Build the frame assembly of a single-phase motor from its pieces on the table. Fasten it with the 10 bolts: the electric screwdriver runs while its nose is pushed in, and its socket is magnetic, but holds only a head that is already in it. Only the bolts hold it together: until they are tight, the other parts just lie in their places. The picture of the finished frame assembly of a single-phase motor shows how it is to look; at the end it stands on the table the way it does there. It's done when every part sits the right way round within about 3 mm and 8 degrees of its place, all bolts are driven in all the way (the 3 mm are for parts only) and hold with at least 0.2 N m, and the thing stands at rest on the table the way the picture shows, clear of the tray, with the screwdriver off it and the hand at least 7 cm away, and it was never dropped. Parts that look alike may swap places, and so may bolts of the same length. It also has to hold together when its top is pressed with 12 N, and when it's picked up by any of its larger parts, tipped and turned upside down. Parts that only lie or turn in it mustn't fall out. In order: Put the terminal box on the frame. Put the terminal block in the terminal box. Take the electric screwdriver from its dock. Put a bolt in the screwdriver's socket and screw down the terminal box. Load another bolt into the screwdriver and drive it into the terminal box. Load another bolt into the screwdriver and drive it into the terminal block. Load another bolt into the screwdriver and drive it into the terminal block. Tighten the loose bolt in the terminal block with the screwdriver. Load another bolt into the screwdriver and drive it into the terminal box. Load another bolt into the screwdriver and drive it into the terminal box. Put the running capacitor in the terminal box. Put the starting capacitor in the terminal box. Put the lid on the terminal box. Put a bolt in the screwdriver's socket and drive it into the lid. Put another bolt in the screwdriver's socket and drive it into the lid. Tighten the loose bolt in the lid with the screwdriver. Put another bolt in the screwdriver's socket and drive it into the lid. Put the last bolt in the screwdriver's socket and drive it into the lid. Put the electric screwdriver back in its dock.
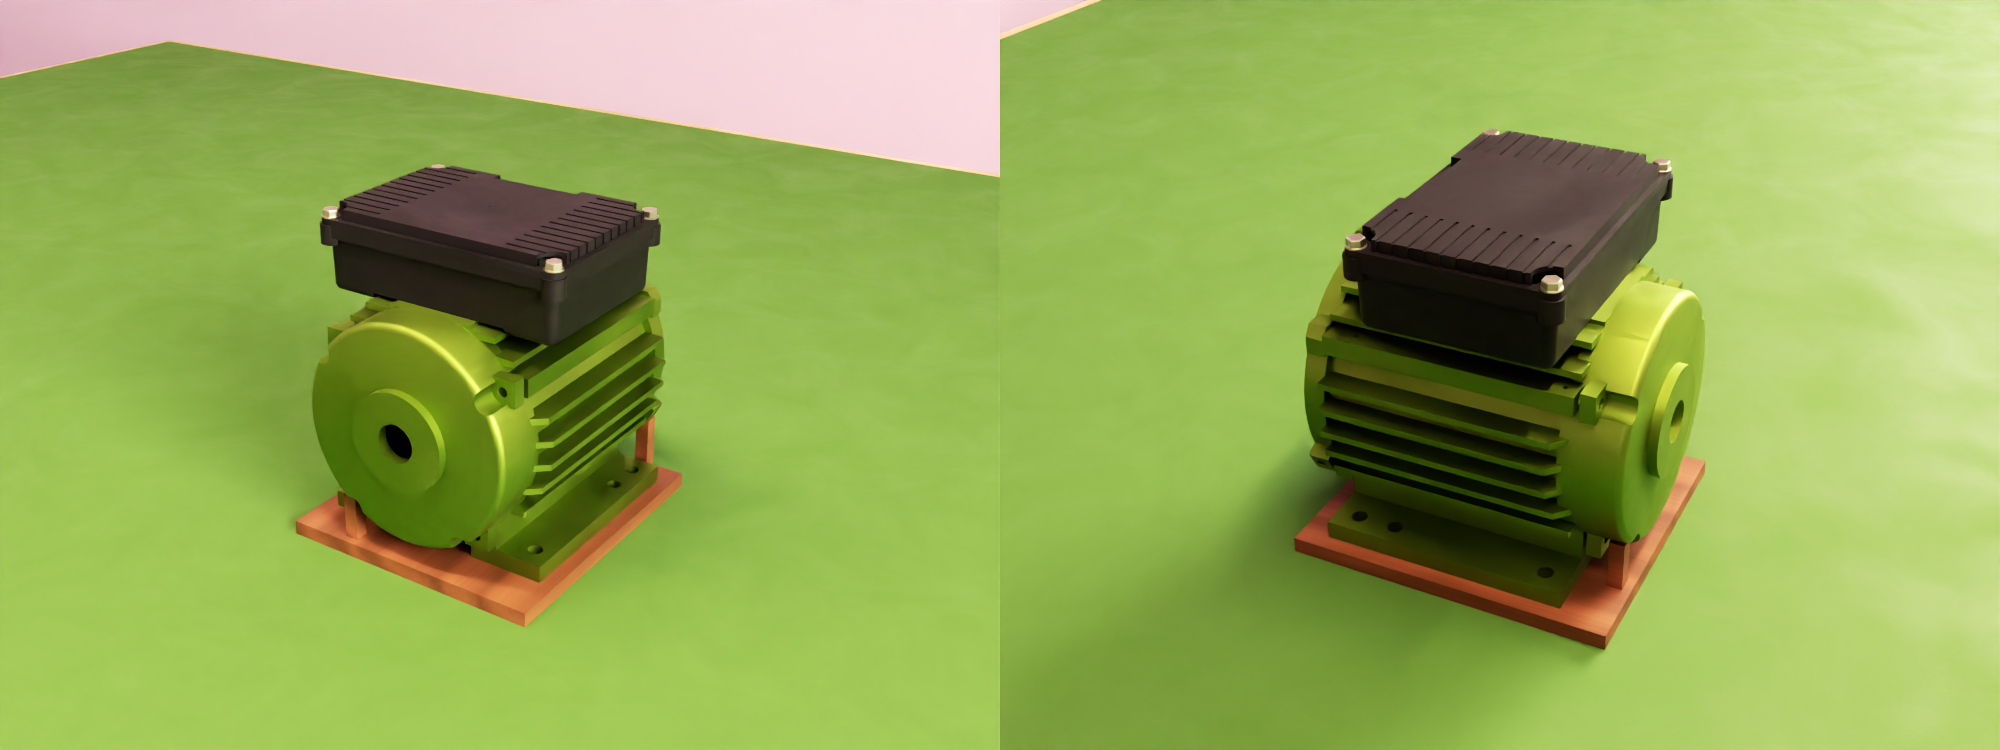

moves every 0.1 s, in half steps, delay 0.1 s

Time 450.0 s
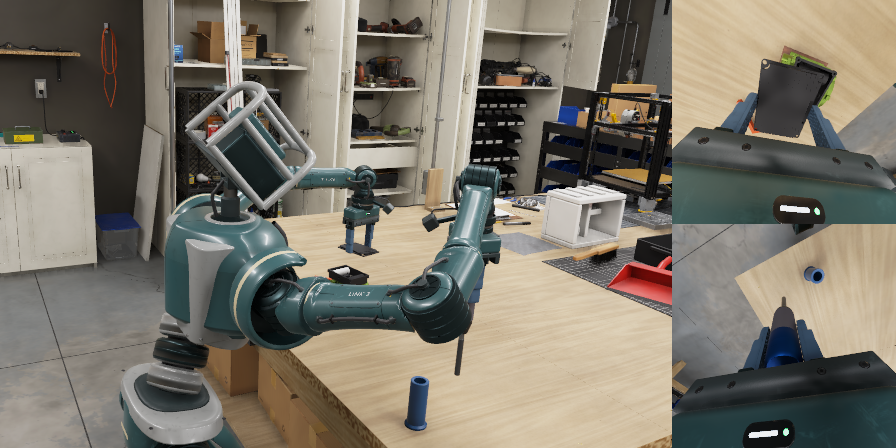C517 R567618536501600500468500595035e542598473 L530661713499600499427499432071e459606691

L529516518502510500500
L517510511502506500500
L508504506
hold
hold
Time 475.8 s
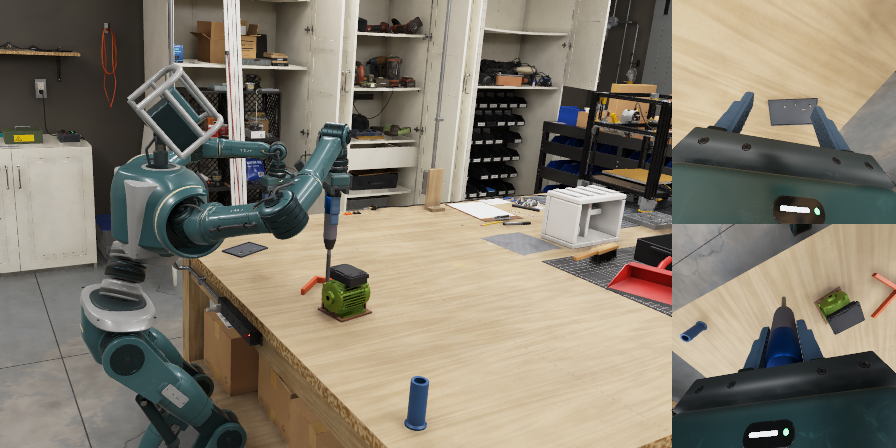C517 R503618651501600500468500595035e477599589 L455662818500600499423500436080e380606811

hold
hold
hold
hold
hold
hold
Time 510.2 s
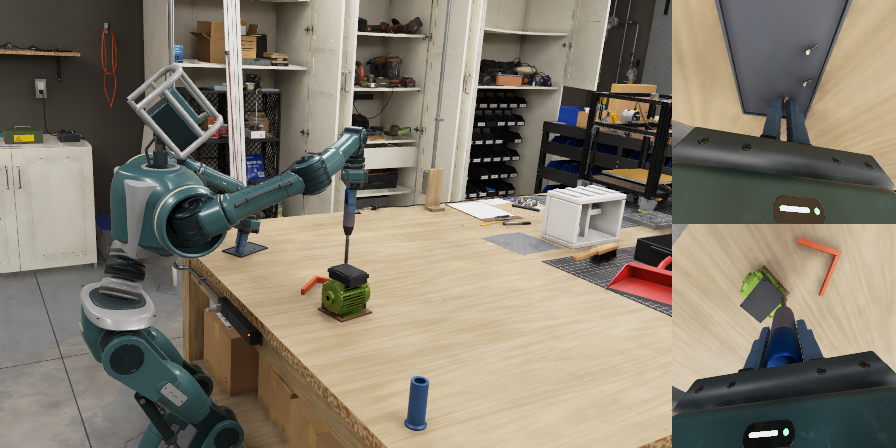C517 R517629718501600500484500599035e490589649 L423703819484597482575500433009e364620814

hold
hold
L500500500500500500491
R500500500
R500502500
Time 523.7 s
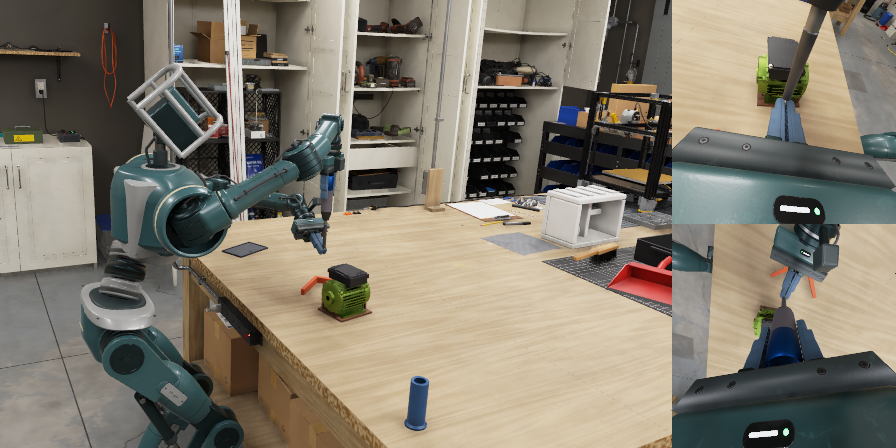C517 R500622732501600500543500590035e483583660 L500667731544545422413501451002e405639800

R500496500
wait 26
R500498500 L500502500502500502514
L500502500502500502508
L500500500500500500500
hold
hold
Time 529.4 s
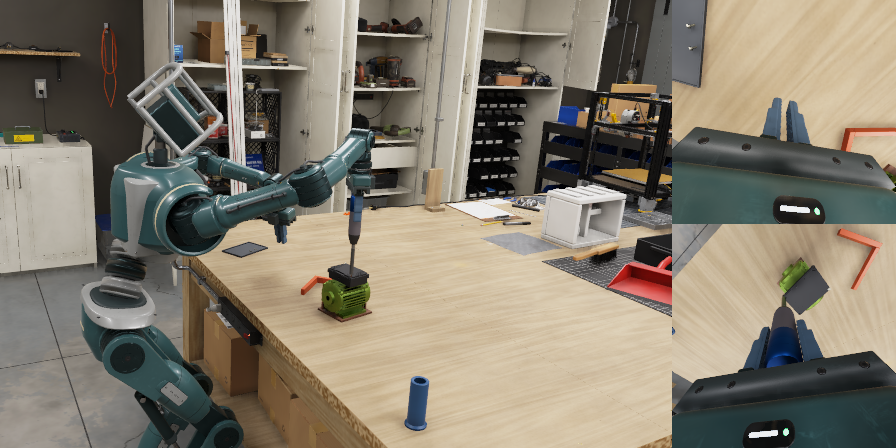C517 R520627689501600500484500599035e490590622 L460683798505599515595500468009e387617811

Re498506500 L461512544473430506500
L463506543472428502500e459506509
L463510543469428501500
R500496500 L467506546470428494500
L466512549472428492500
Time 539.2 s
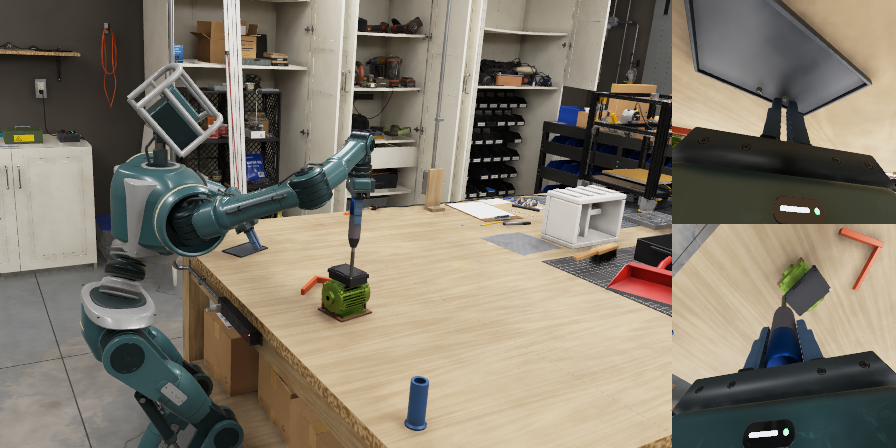C517 R520628689501600500484501599035e490591622 L439702831548587487525500597009e347627812

R500502500
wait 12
R500498500
R500496500
R498496498
hold
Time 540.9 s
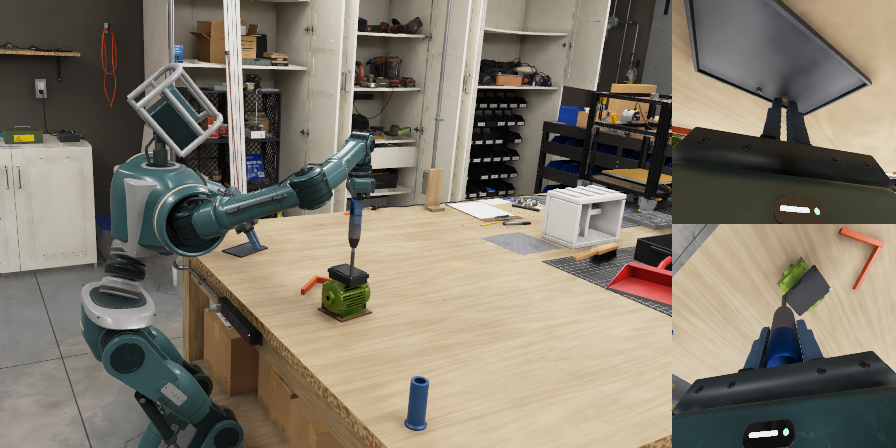C517 R520629689501600500484501599035e490591622 L439702831548587487525500597009e347627812

R498500498
R500502500
hold
hold
hold
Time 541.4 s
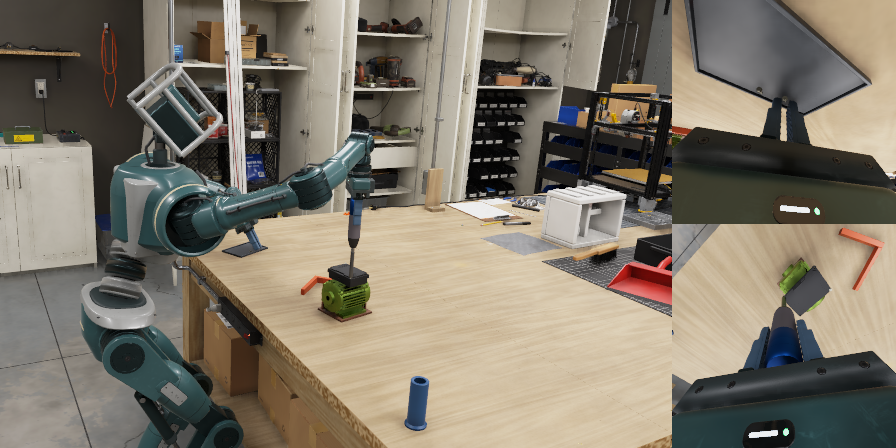C517 R520629689501600500484501599035e490591622 L439702831548587487525500597009e347627812

hold
hold
hold
hold
hold
hold
hold
hold
R500498500
hold
R500496500
R502498500
R502500500
R500502500
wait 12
R500498500
hold
R498496502
R498498502
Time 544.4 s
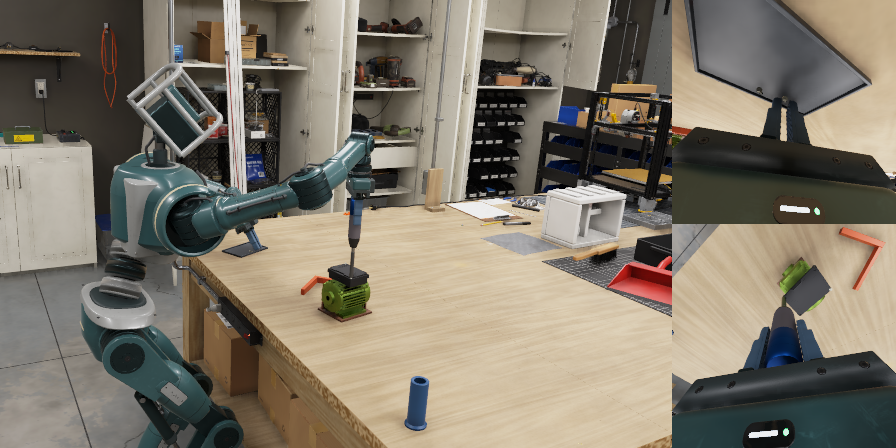C517 R520629689501600500484501599035e490591622 L439702831548587487525500597009e347627812

R498500502
R500502500
hold
hold
hold
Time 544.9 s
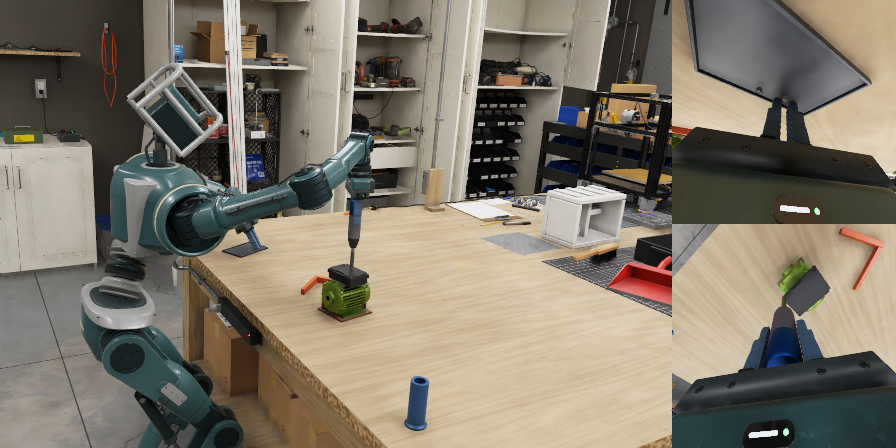C517 R520629689501600500484501599035e490591622 L439702831548587487525500597009e347627812

hold
hold
hold
hold
hold
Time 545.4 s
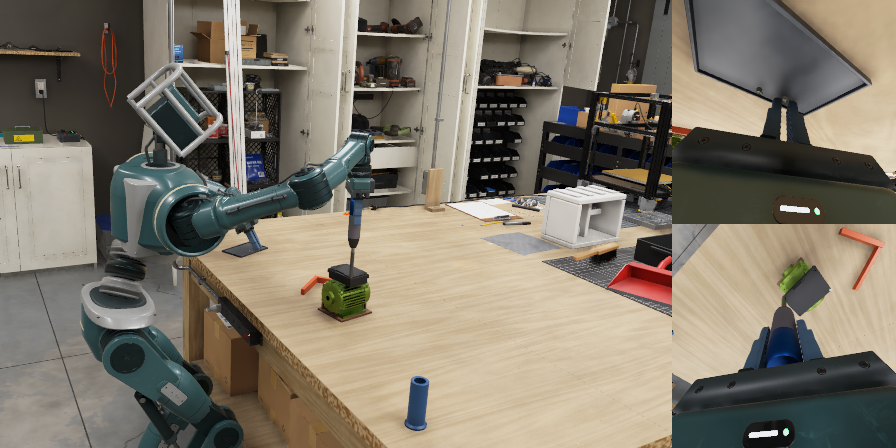C517 R520629689501600500484501599035e490591622 L439702831548587487525500597009e347627812

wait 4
L500500500500500500491
R498502500
R498504500
R498510500
R500512500
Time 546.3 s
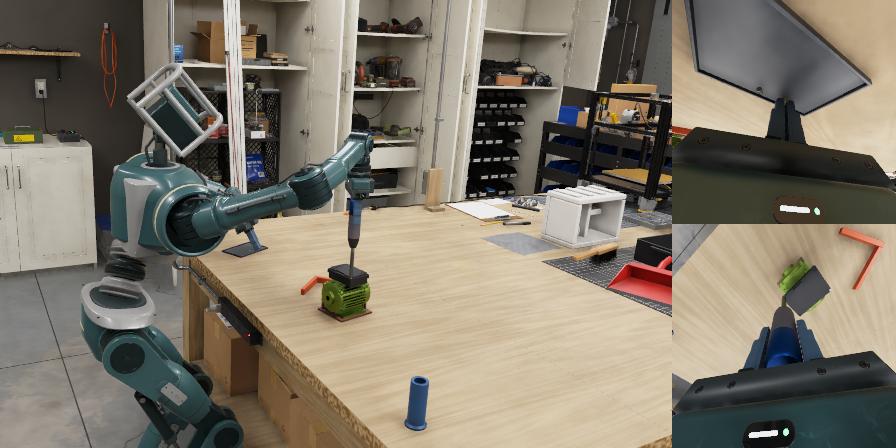C517 R520629689502600500484501599035e490591621 L439702831548587487525500597002e347627812

hold
L498496502
L495490505
L492488508
L492496508
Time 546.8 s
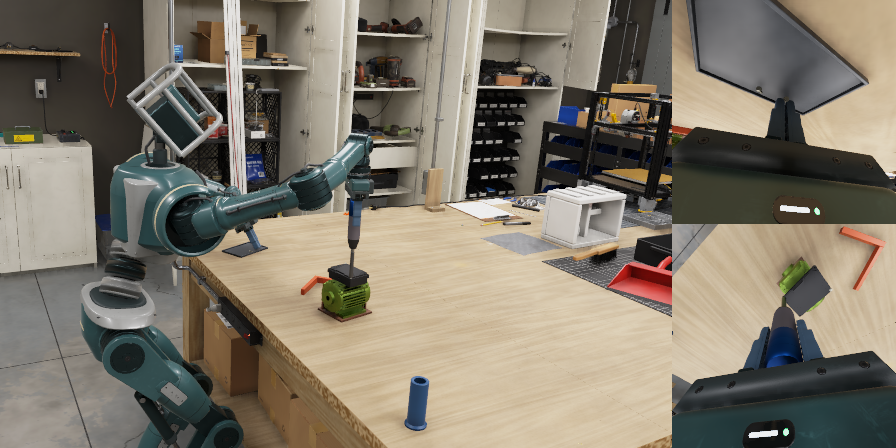C517 R520629689502600500484501599035e491592621 L438700832548587487525500597002e346626811

L494504508
L497510503
L498508500
L500504500
L500502500500500500515
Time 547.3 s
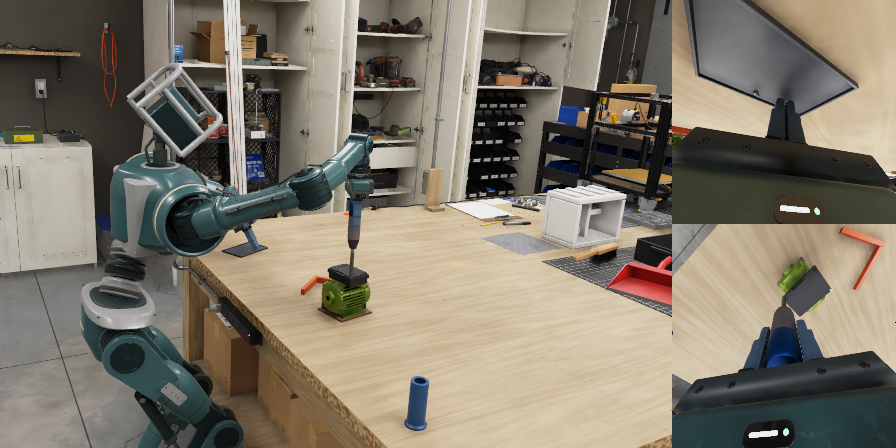C517 R520630689502600500484501599035e491592621 L437702833548587487525500597002e346626811

R500508500 L500500500500500500509
R500510500
hold
L502496502
L502488502500500502500
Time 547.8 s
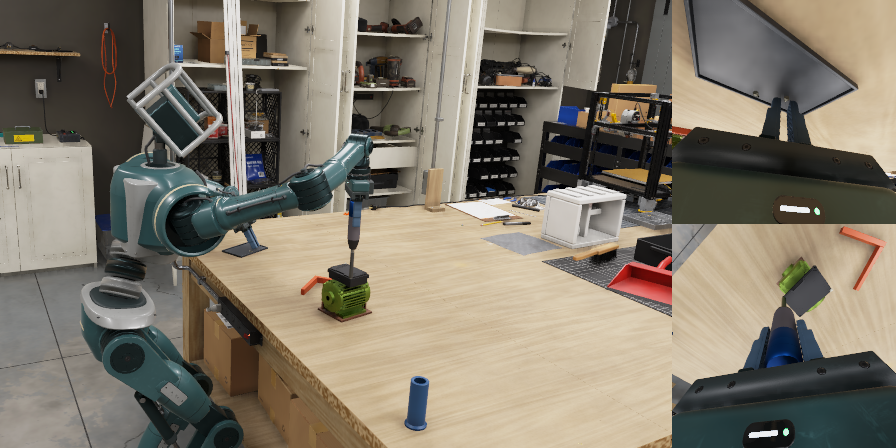C517 R520630689502600500484501599035e491592621 L437701833548587487525500597011e346626811

L502488500503500512500
R502508500 L500496498506500525500
L500500498507500531503
L500500500509500531500
L500500500507500523496
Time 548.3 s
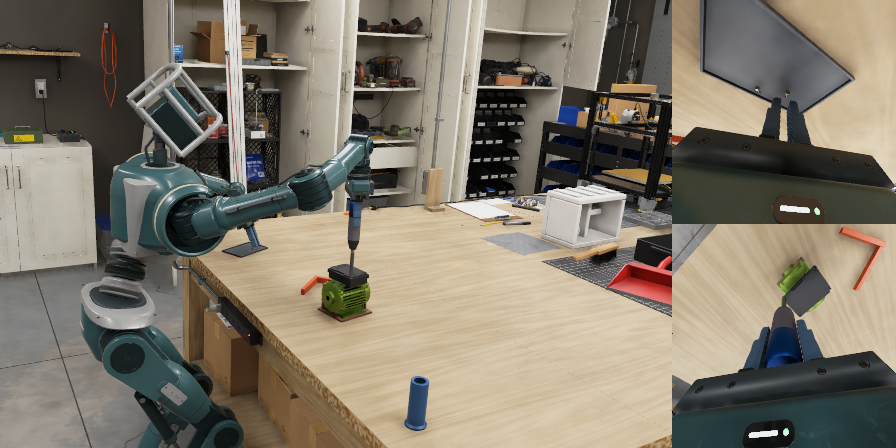C517 R520630689501600500484500599035e491592621 L437700833532594491525501597014e352626813

L502500502503500514500
L500502502502500508500
hold
R500508500
hold
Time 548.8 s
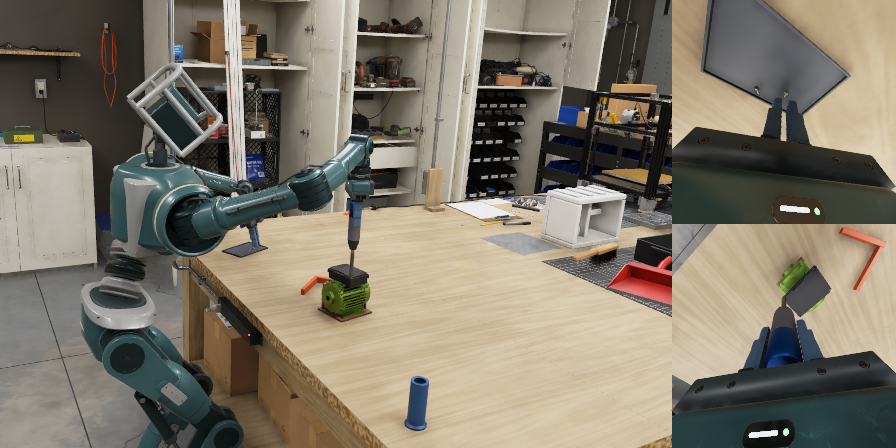C517 R520630689501600500484500599035e491592621 L437700833523597494525500597008e355626813

hold
R500508500
hold
hold
R500508500
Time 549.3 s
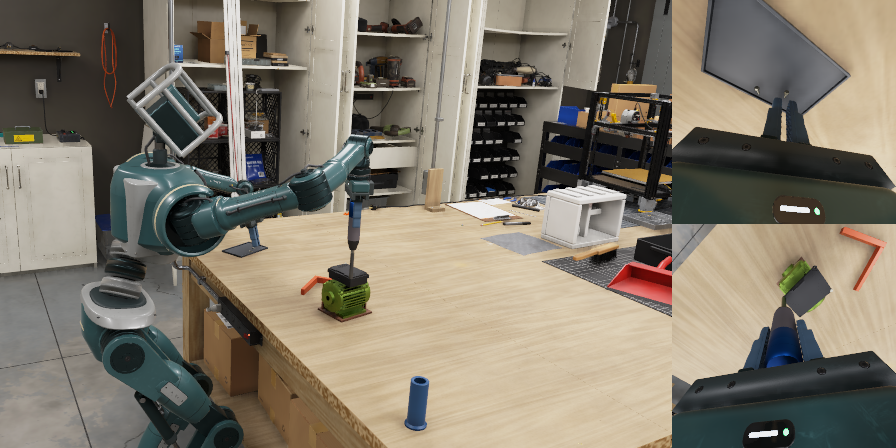C517 R520630689502600500484501599035e491592621 L437700833523597494525500597008e355626813

R498508500
hold
R500508500
hold
hold
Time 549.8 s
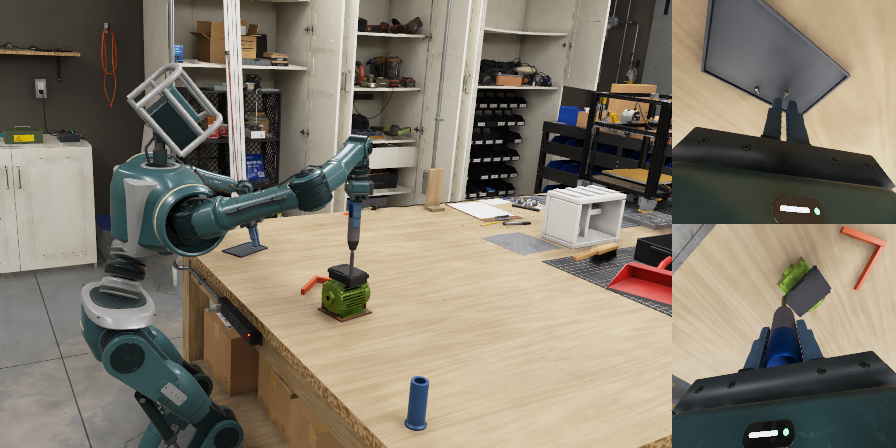C517 R520630689502600500484501599035e491592621 L437700833523597494525500597008e355626813

hold
hold
hold
hold
hold
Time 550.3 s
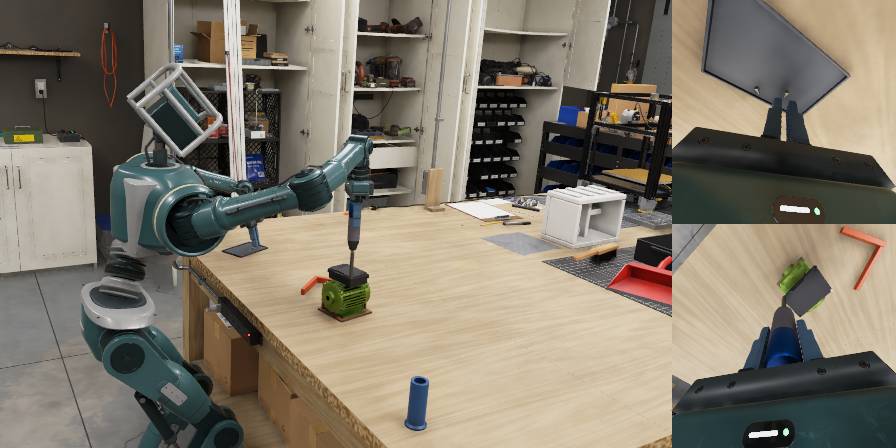C517 R520630689502600500484501599035e491592621 L437700833523597494525500597008e355626813

hold
R500494500
R501478504
R496476530
R491478559
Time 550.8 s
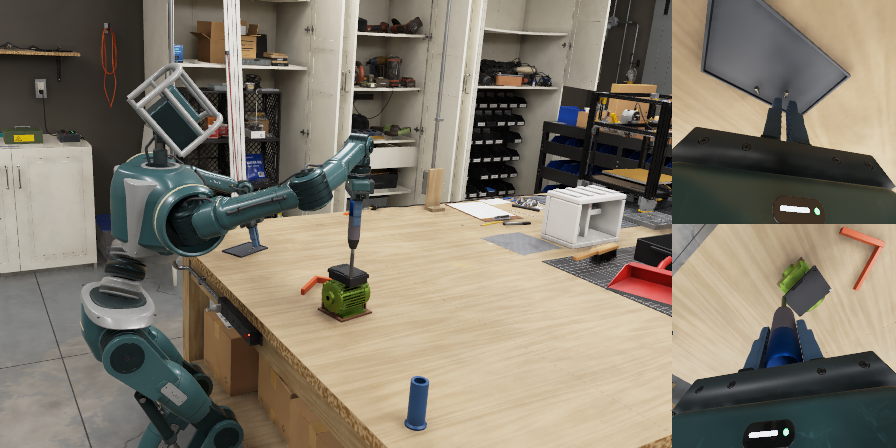C517 R520628691501600500484500599035e491591624 L437700833522597494525500597008e355626813

R489490587
R491496596e497486589
R492498592
R492496576
R493500553
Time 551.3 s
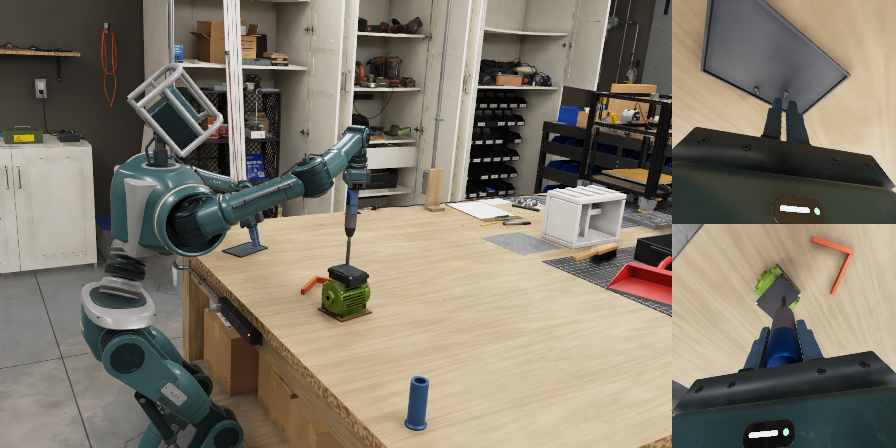C517 R517627714501600499484501599035e490588646 L437700833523597494525500597008e355626813

R494502530
R497506513
R498506502500506500500
R500506498500544500500
R502504498500584500500
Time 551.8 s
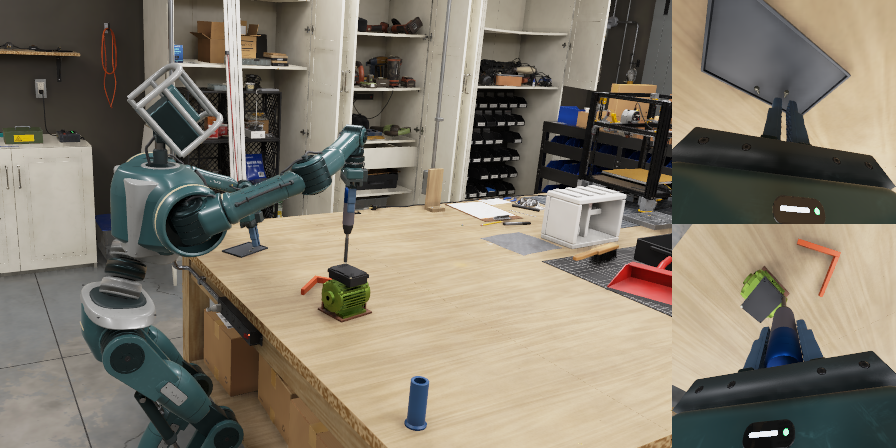C517 R517628718501600500497500600035e490589649 L437700833523597494525500597008e355626813

R500502498500584500500
R500502500500556500500
R500502500500490500500e498496498
R502502500500424500500
R502502500500388500500
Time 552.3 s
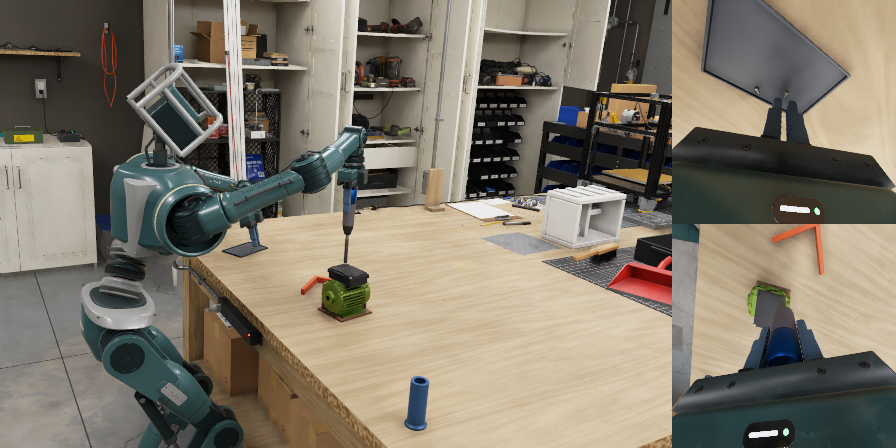C517 R517628718501600500523500597035e489588649 L437700833523597494525500597008e355626813

R502502500500382500500
R500502500500384500500
R500502500500392500500
R500502500500470500500e500498500
R500500498498560500500
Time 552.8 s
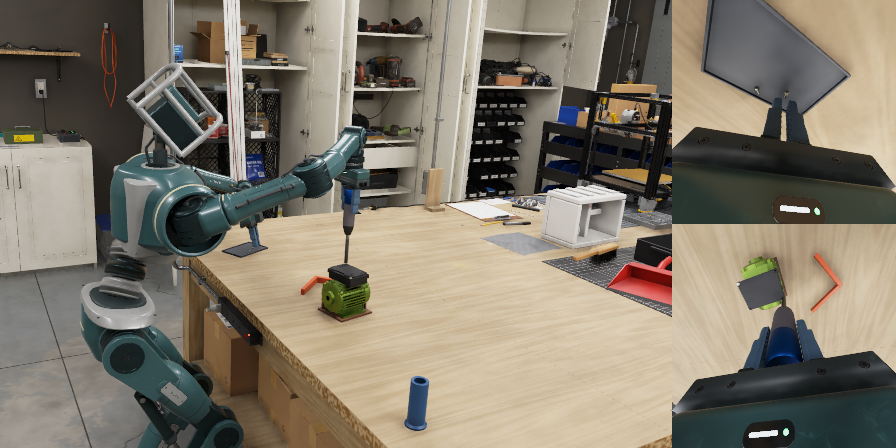C517 R516629718501600501431500573035e491591649 L437700833523597494525500597008e355626813

R500496498498608500500
R500496498498616500500
R500496498500618500500
R498496498500612500500e493484497
R498496498500574500500
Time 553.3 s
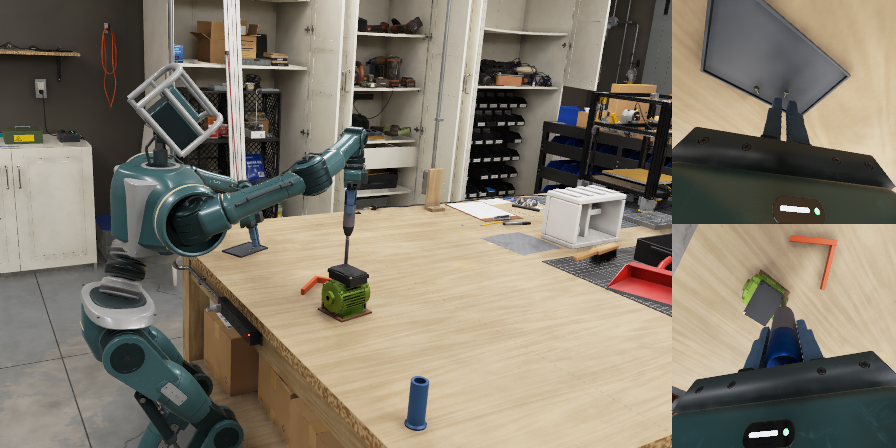C517 R517629718501600500522500598035e490588648 L437700833523597494525500597008e355626813

R498496500498530500500
hold
hold
hold
hold
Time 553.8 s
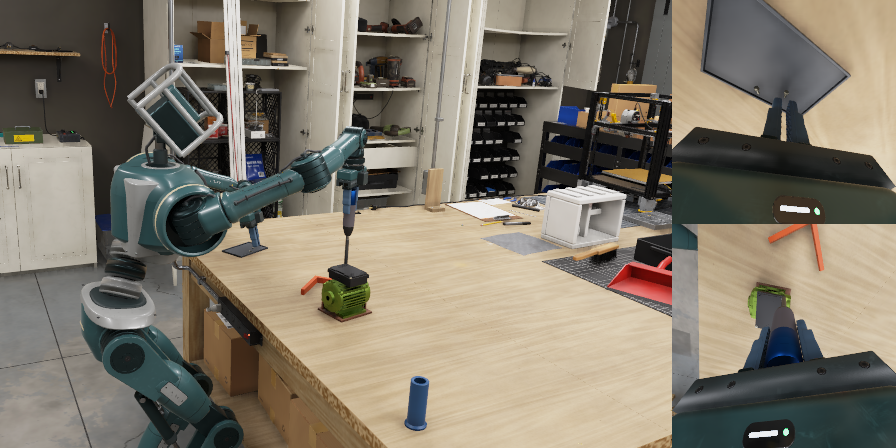C517 R517629718501600499544500590035e489588649 L437700833523597494525500597008e355626813

hold
hold
hold
hold
hold
R500498498
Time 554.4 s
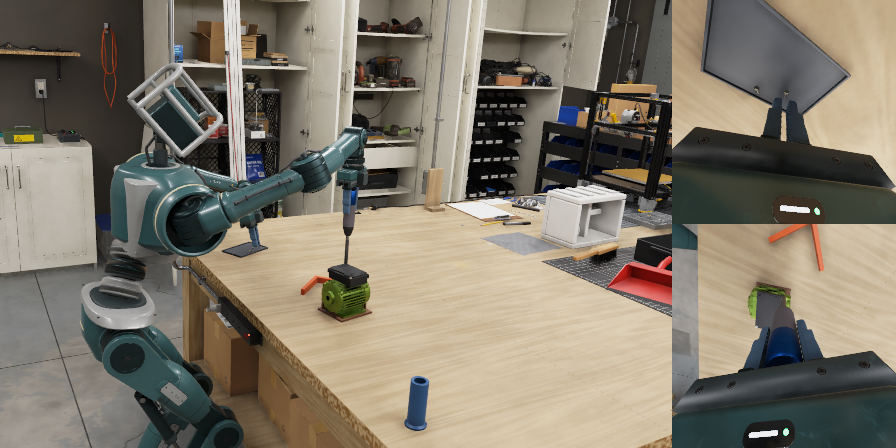C517 R517629718501600499543500590035e489588649 L437700833523597494525500597008e355626813

R500500500
R500504500500500500500
R500510500
R500514500
R500512500
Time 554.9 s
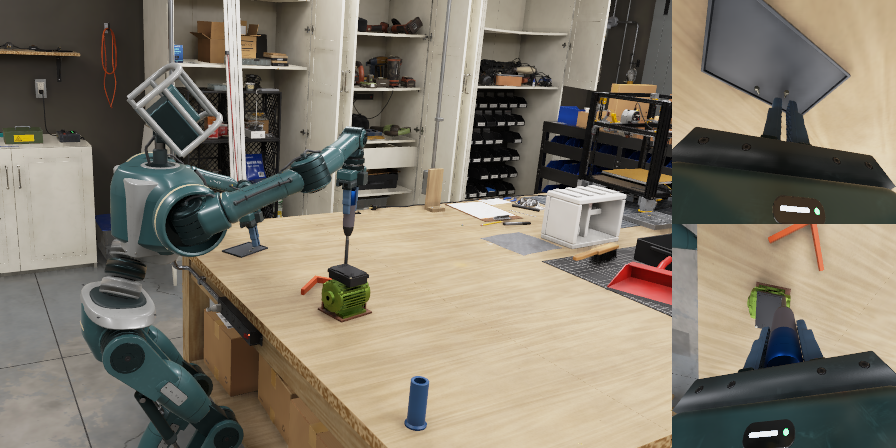C517 R517630718501600499543500590035e489588648 L437700833523597494525500597008e355626813

hold
hold
hold
hold
hold
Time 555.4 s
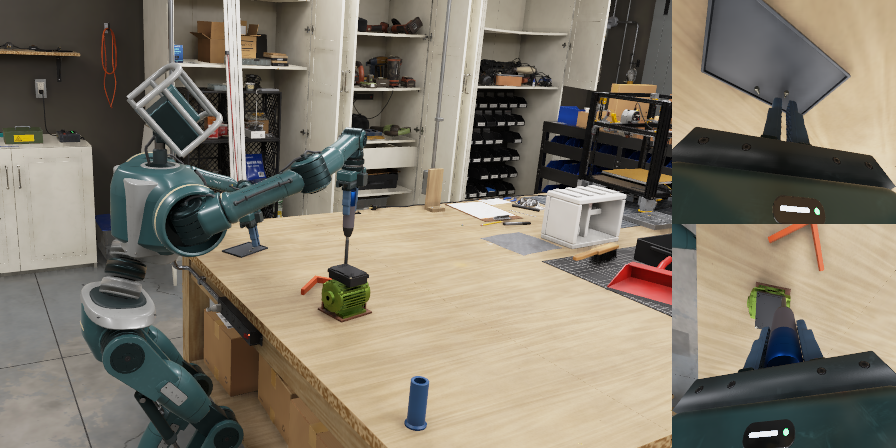C517 R517630718501600499543500590035e489588648 L437700833523597494525500597008e355626813

R500510500
hold
hold
hold
hold
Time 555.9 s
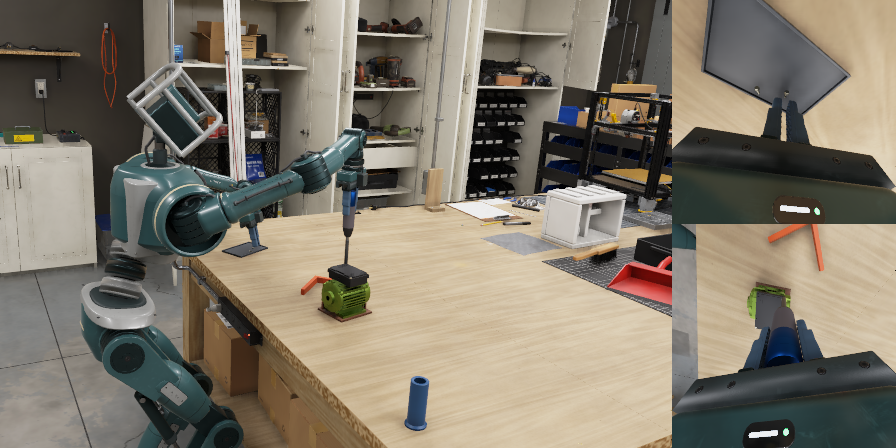C517 R517630718501600499543500590035e490588648 L437700833523597494525500597008e355626813

hold
hold
R500510500
hold
hold
